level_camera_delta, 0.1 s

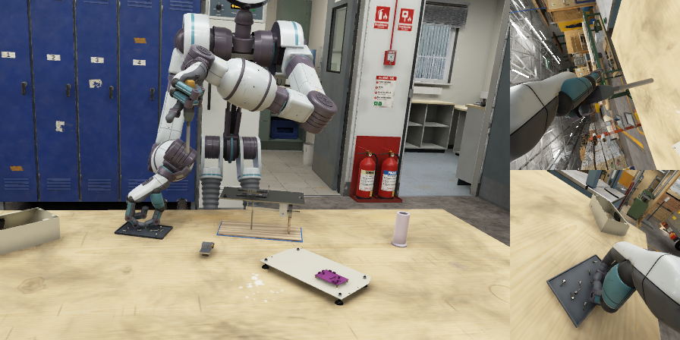R -308 530 1319, 4 99 -12, -95 0 -32, 0, tips 24 49 133, 28 65 135, 9 54 87. L -119 131 1174, 63 41 -66, 71 5 70, 0, tips 85 -118 98, 31 -41 87, 8 -44 69. Base. Camera 532, 2 24 97, 100 -6 0

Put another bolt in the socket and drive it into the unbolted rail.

R502501501500500500501t501503498i501497498m500500496 L500500500500500500500t499500501i501499495m500496499 B500500500
